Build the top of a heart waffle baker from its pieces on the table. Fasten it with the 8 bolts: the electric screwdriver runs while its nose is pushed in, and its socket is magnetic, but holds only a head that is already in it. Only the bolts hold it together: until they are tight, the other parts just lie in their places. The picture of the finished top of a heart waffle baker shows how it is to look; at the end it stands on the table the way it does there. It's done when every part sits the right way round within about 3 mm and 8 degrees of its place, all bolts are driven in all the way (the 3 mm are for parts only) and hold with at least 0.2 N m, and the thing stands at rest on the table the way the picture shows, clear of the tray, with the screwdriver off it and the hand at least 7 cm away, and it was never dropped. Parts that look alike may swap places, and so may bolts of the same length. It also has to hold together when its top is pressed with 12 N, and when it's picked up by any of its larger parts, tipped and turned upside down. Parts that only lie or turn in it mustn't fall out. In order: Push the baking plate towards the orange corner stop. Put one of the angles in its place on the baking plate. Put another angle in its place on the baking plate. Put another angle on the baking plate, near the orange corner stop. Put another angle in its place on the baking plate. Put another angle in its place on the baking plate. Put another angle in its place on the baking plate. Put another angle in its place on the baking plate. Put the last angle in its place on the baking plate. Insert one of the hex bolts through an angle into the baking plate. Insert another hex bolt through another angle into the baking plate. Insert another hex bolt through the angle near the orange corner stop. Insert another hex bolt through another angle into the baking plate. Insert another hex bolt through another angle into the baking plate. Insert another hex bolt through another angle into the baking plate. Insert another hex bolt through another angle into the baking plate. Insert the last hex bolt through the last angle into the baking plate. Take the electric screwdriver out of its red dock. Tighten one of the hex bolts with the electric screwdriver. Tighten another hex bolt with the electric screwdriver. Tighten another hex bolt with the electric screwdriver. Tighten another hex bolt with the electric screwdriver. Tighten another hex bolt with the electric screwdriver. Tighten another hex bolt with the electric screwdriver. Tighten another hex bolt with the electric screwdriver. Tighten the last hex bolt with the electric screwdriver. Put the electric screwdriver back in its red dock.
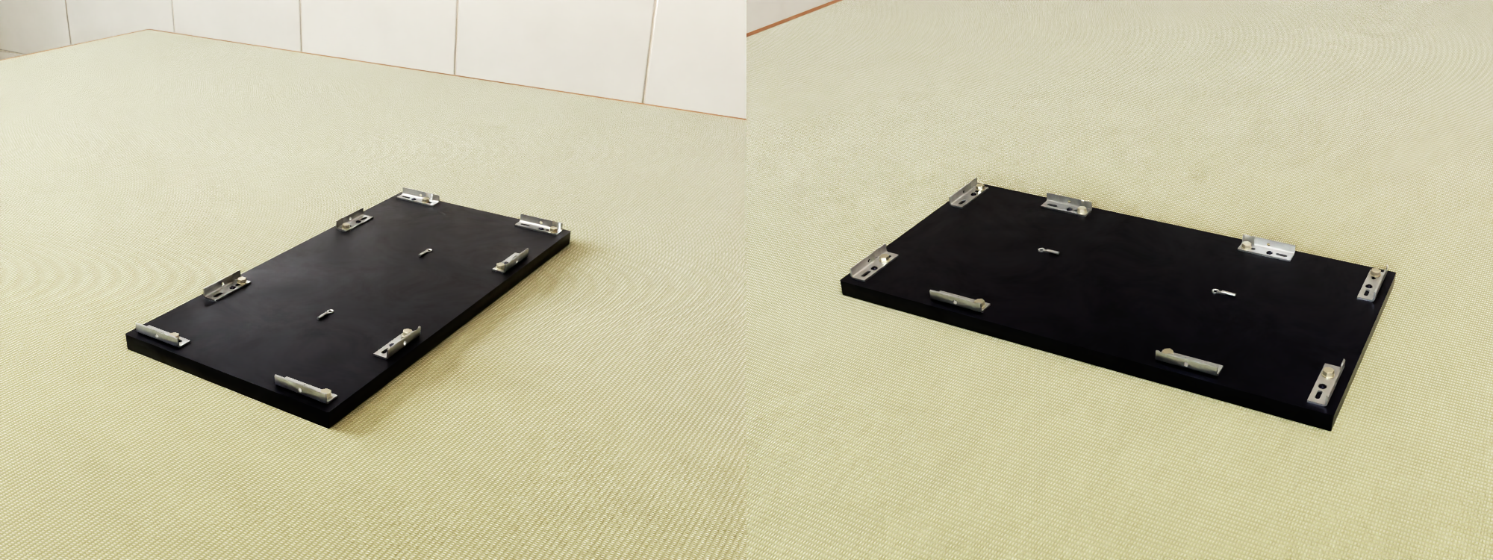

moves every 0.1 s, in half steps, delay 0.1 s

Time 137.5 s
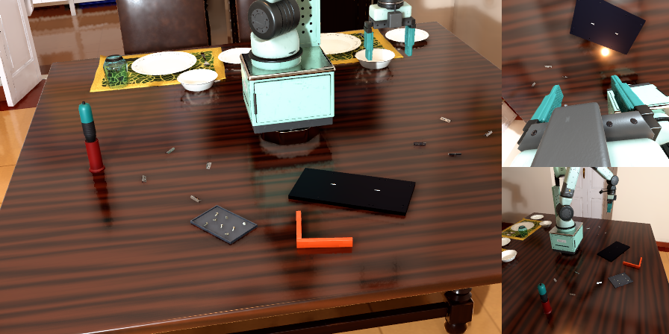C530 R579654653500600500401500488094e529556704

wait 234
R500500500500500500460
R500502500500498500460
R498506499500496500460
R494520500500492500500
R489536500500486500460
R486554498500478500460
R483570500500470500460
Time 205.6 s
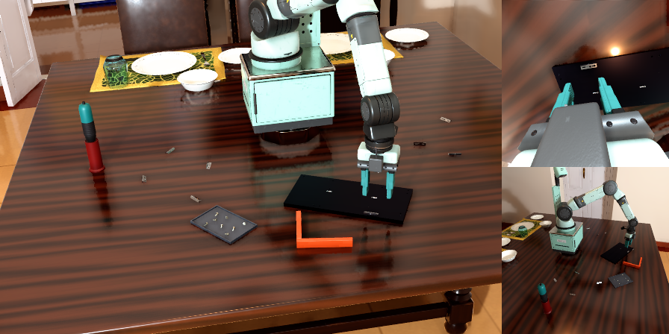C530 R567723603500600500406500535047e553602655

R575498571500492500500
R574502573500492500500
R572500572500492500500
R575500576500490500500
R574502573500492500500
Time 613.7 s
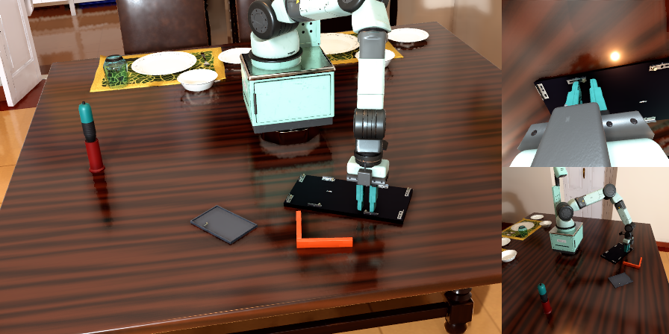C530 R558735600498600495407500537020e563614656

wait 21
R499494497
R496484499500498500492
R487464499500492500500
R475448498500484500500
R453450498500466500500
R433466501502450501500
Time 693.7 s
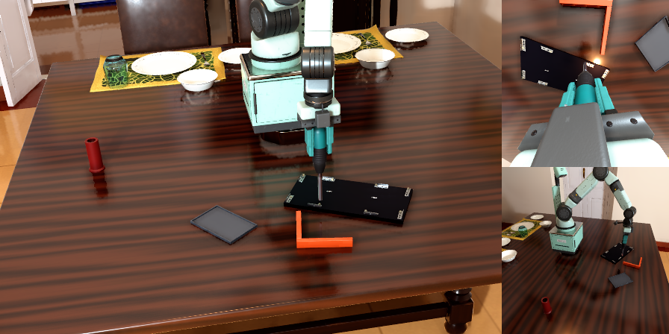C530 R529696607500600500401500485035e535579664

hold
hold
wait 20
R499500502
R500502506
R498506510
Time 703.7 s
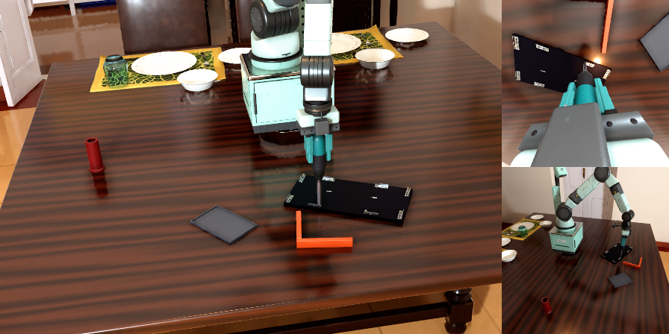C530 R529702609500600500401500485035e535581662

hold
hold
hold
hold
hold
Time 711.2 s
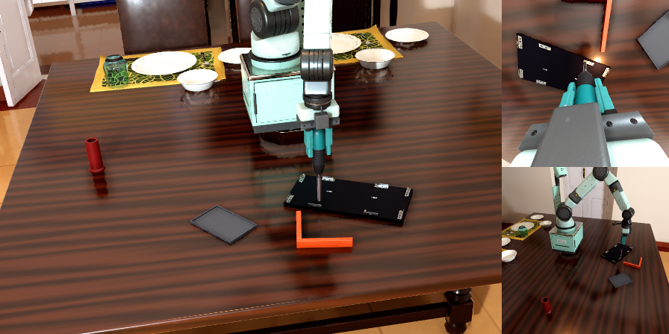C530 R529697609500600500401500485035e535579664

R520482489500494500500
R537484483500488500500
R555490475500484500500
R571496468500480500500
R580500463500478500500
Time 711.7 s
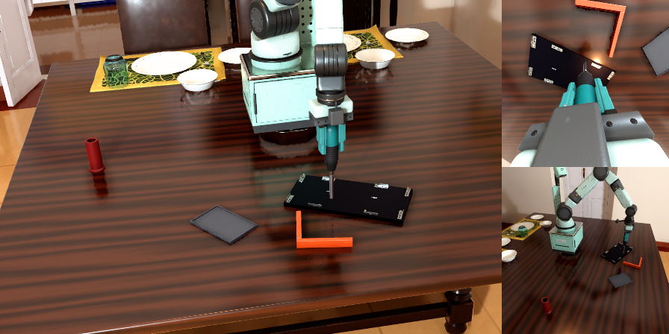C530 R540694604500600500403500474035e539581664

R582502462498478499500
R569502468498480499500
R555502475500484500500
R535502482500490500500
R518504492
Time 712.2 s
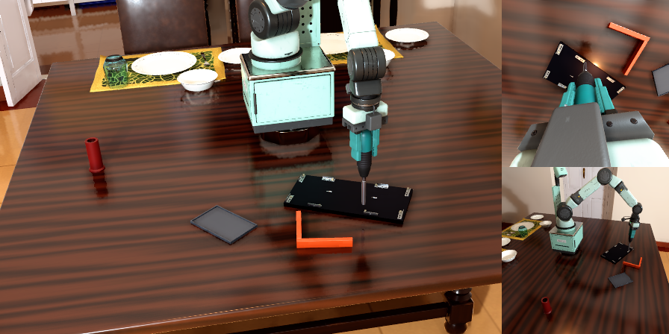C530 R556695597500600500409500459035e546588661

R508504497498498499500
R503506499
hold
hold
hold
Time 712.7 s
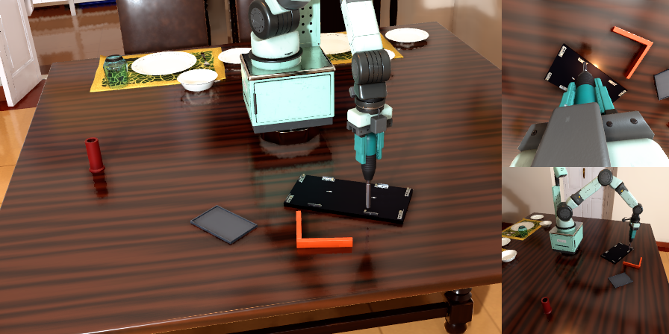C530 R557697596500600500409500458035e546589660

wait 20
R499502504
R495504507
R494508510
R492508510
R495508507
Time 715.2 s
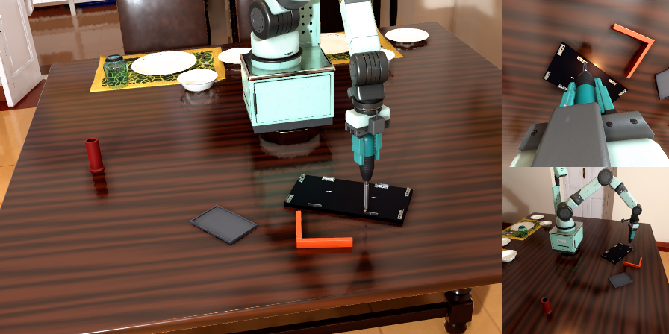C530 R556699598500600500409500458035e546588661

R499504502
hold
R501498498
hold
hold
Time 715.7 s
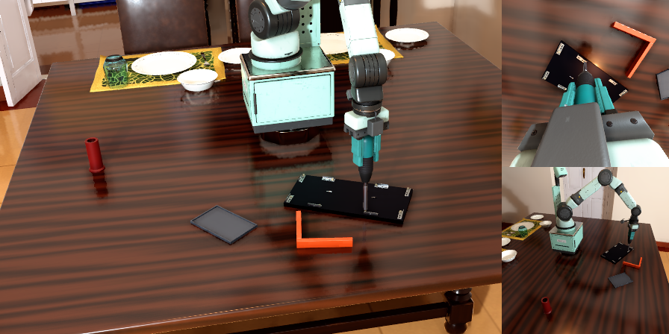C530 R556699598500600500409500458035e546589660

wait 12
R500500500
R500504500
R500506500
R500504500
hold
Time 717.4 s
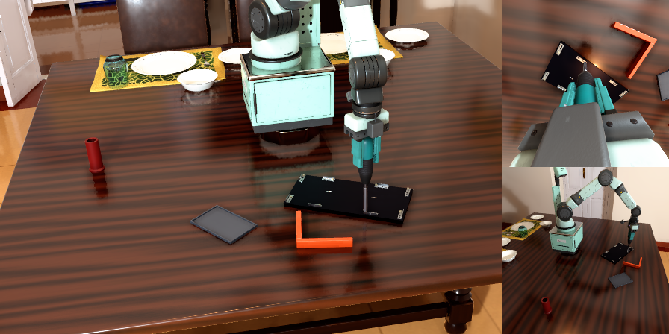C530 R556701598500600500409500458035e546589660

hold
hold
hold
hold
hold
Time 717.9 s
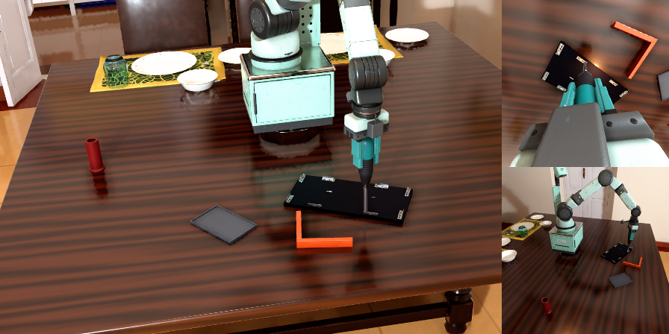C530 R556701598500600500409500458035e546589660

hold
hold
hold
hold
hold
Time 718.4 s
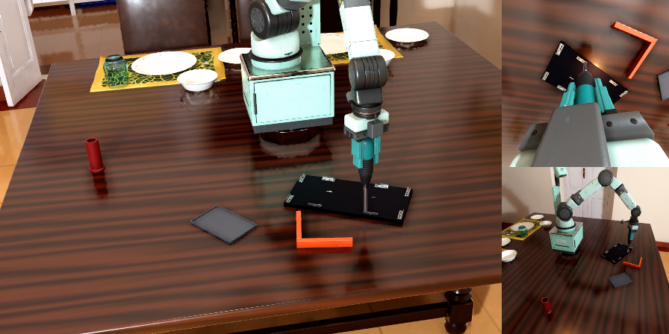C530 R556701598500600500409500458035e546589660

hold
hold
hold
hold
hold
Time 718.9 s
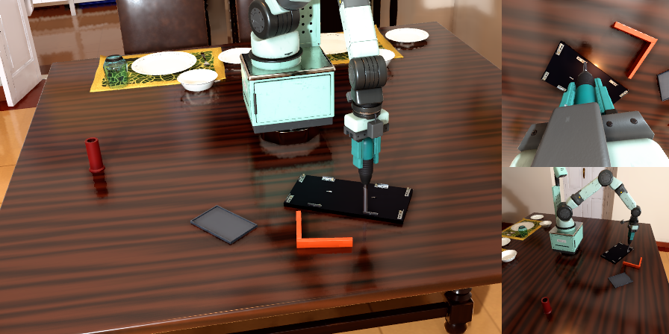C530 R556701598500600500409500458035e546589660

R502498501
hold
R501500503
R499498502
R497498501
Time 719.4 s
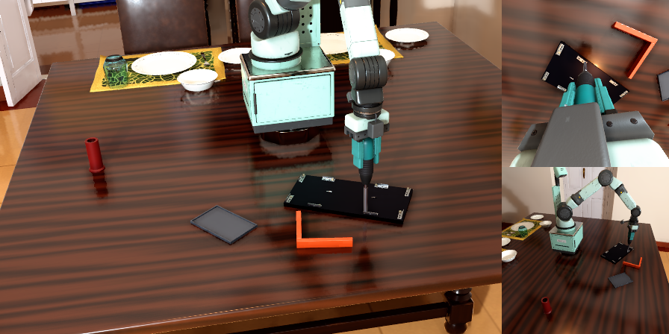C530 R556701598500600499409500458035e546589660

R498498499502500501500
R499498497
hold
R501498498
hold
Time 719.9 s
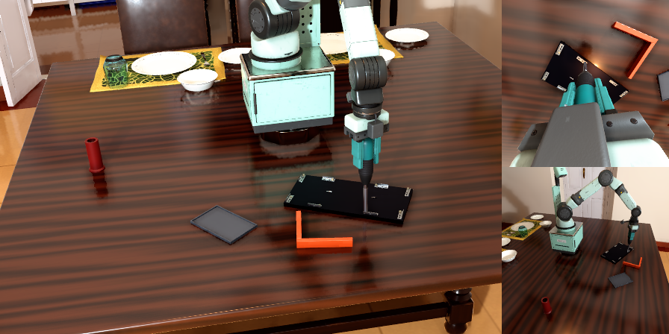C530 R556701598500600500409500458035e546590659

R503496499
R504496501
hold
R501498503
R499498502
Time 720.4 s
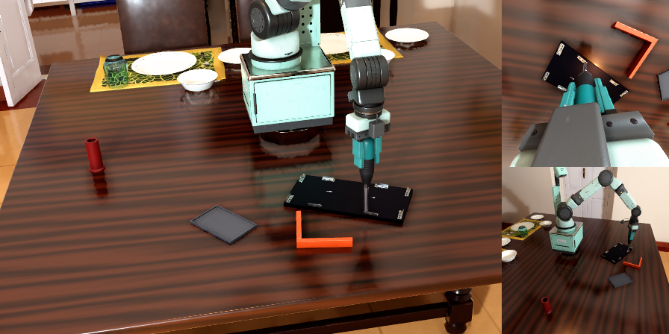C530 R557701598500600500409500458035e546589660

R498498499
hold
hold
hold
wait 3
R498502499
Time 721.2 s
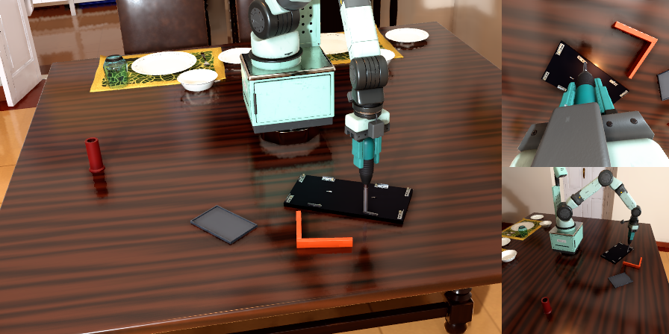C530 R556701598500600500409500458035e546589660

R498506499
R500510500
hold
hold
R499506502
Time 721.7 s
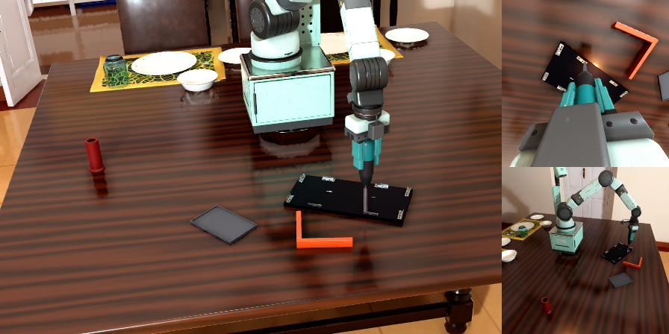C530 R556702598500600500409500458035e546590659

R499508502
hold
hold
hold
R499508502
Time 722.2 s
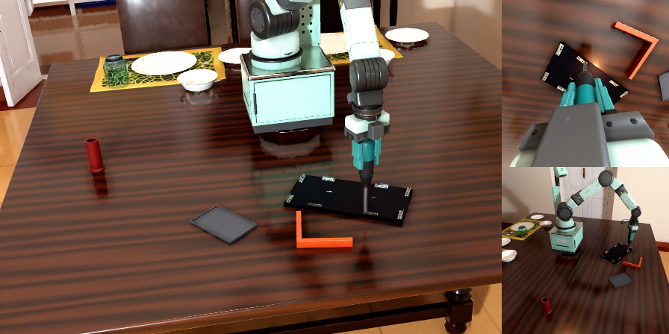C530 R556702598500600500409500458035e546590659

hold
hold
hold
R500508500
hold
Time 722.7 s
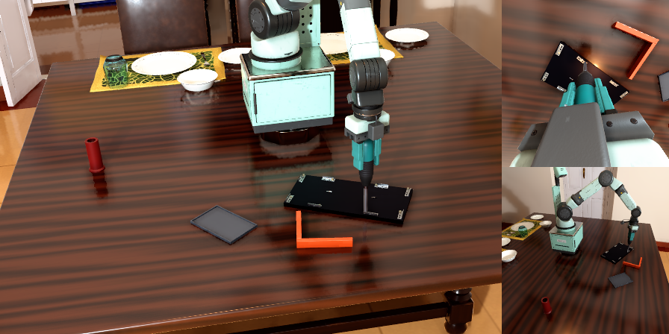C530 R556702598500600500409500458035e546590659

R499508502
R499508502
hold
hold
hold
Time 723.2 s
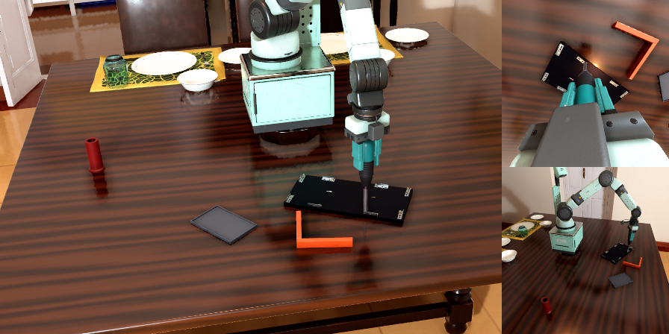C530 R556702598500600500409500458035e546590659

R499508502
hold
hold
R499508502
hold
